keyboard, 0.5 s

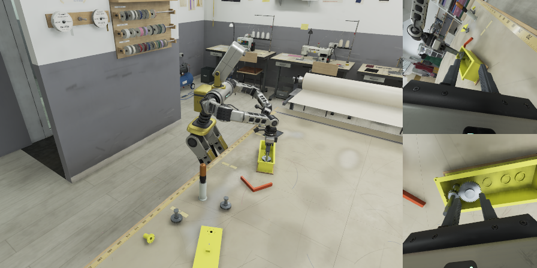R 415 867 1376, 0 100 0, 20 0 98, 39. L 441 837 1712, -40 21 -89, -23 92 32, 40. Base. Camera 982, 0 48 88, 100 -1 0

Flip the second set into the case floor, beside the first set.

R> r38 s1 z4
